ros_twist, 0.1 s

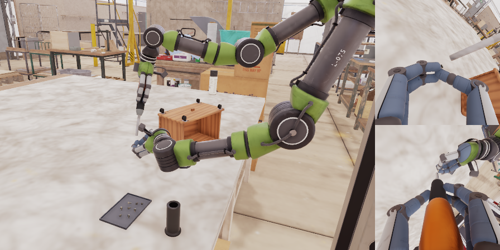R 723 51 293, -7 50 -86, -60 67 44, 19, tips 0 -19 144, 12 19 146, -12 15 146. L 698 124 147, 84 -36 -41, -14 -86 48, 0, tips 0 4 129, 12 -4 131, -12 -4 131. Base. Camera 247 913 565, 30 -89 -35, -94 -33 4

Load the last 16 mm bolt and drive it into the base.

right_twist: {linear: {x: 0.000, y: 0.000, z: 0.000}, angular: {x: 0.00, y: 0.00, z: 0.00}}
right_gripper: {position: 0.004}
right_thumb: {thumb_x: 0.000, thumb_y: 0.000, thumb_z: 0.000}
right_index: {index_x: 0.000, index_y: 0.000, index_z: 0.000}
right_middle: {middle_x: 0.000, middle_y: 0.000, middle_z: 0.000}
left_twist: {linear: {x: 0.000, y: 0.000, z: 0.000}, angular: {x: 0.00, y: 0.00, z: 0.00}}
left_gripper: {position: 0.000}
left_thumb: {thumb_x: 0.000, thumb_y: -0.012, thumb_z: -0.010}
left_index: {index_x: 0.000, index_y: 0.020, index_z: -0.014}
left_middle: {middle_x: 0.000, middle_y: 0.017, middle_z: -0.008}
cmd_vel: {linear: {x: 0.000, y: 0.000}, angular: {z: 0.00}}
